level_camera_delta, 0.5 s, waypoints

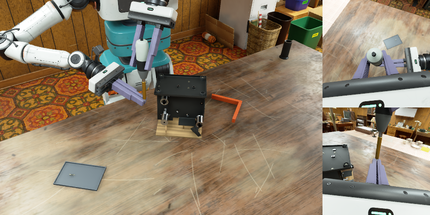R -67 579 760, 83 27 -50, -52 2 -85, 2. L -61 437 743, -25 82 -52, -91 0 42, 37. Base. Camera 798, 0 63 78, 100 1 0

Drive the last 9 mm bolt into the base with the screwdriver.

R500499500500500499515 L500500500500500500490 B500500500
